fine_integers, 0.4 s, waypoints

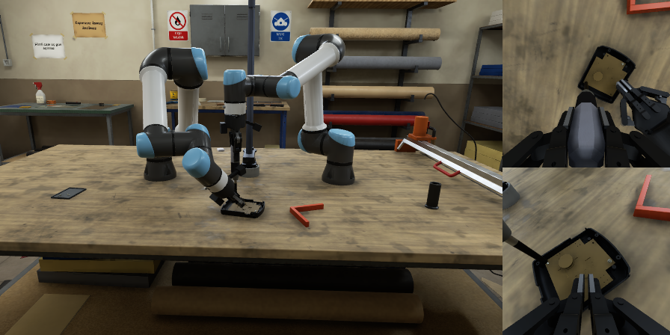R 485 -14 813, -61 41 -68, 69 69 -21, 4. L 384 -34 957, 0 1 -100, 97 26 0, 31. Camera 1589 66 1260, -96 -3 -28, -4 100 1
48516,-1435,81267,-9864,-21091,-1520,437,38413,-3383,95703,-19105,-24841,-117,3138

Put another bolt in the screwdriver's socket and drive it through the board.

48503,-1446,81258,-9865,-21093,-1519,719,38420,-3390,95347,-19110,-24844,-115,2179
